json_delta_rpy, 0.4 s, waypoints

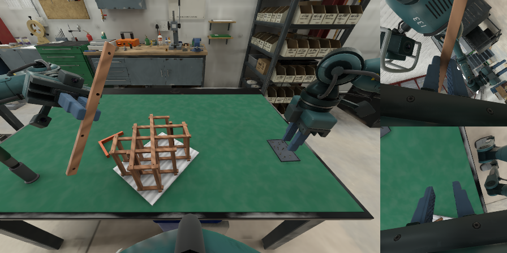R 399 -290 272, 0 0 -100, -98 17 1, 30. L 323 183 424, -63 -77 -6, 64 -48 -59, 13. Base. Head 0 39. Camera 115 0 562, 77 0 -63, 0 -100 0

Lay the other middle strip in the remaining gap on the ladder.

{"right": {"position": {"x": 0.4, "y": 0.6, "z": 0.5}}, "left": {"position": {"x": 57.6, "y": -22.8, "z": -50.4}, "rotation": {"roll": 9.5, "pitch": -21.4, "yaw": -4.5}, "grip": 0.00}, "base": {"forward": 0.0, "left": 0.2, "turn_left": 0.0}}
